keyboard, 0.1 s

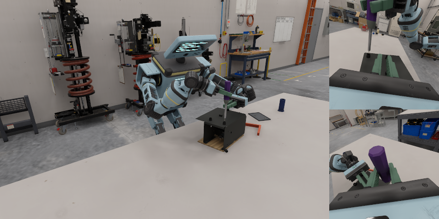R 320 298 1010, 93 38 -4, -4 0 -100, 27. L 346 402 1106, -81 14 -57, -57 0 82, 14. Base. Camera 624, -1 35 94, 100 4 0

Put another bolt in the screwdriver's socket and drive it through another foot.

R> f1 x27
